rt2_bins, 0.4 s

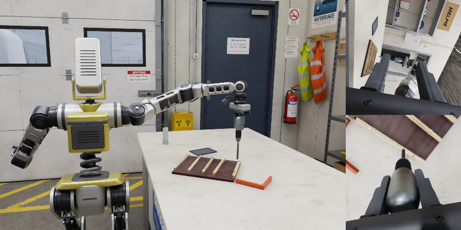R -21 -743 990, -1 0 -100, 97 24 -1, 35. L 400 73 971, 0 -100 0, 0 0 100, 40. Base. Camera -1332 -133 1301, 97 -19 -17, -19 -98 0

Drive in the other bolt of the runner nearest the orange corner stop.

0 161 110 128 128 127 155 197 128 128 128 128 128 128 162 128 128 128
